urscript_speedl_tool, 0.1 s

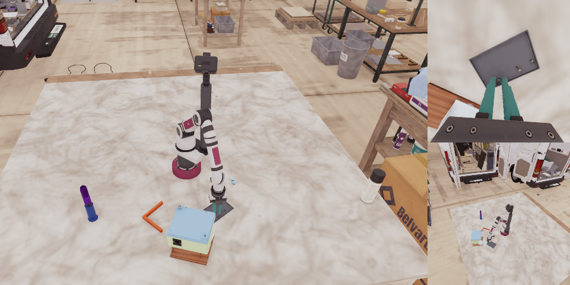R 56 1256 1012, 0 100 1, 98 0 20, 14. Camera 1292, 2 63 78, 100 -3 0

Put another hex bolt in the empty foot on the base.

speedl(in_tool([0.001, 0.005, -0.004, 0.00, 0.00, 0.33]), a=5)
rq_move(212)
